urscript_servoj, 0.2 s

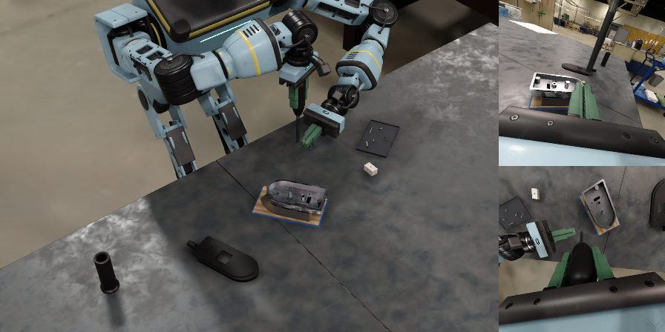R joints 131 9 -82 86 103 -101 59, 478 12 1064, 0 0 -100, 34 -94 0, 35. L joints 87 52 -92 115 36 10 -151, 470 44 893, 33 -94 -11, -94 -33 7, 2. Torso joints 395. Base. Camera 1573 -868 2164, -61 40 -69, 58 81 -4
servoj([2.2932, 0.1637, -1.4354, 1.4988, 1.7930, -1.7580, 1.0223]) # right
rq_move(173) # right
servoj([1.5249, 0.9126, -1.6077, 2.0020, 0.6335, 0.1664, -2.6440]) # left
rq_move(251) # left
set_torso([0.395])
set_base([0.000, 0.000, 0.0000])

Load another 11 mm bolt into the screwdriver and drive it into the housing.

servoj([2.2898, 0.1640, -1.4359, 1.5009, 1.7922, -1.7564, 1.0234]) # right
rq_move(255) # right
servoj([1.6408, 0.8310, -1.7423, 1.8994, 0.4782, 0.3155, -2.5132]) # left
rq_move(255) # left
set_torso([0.397])
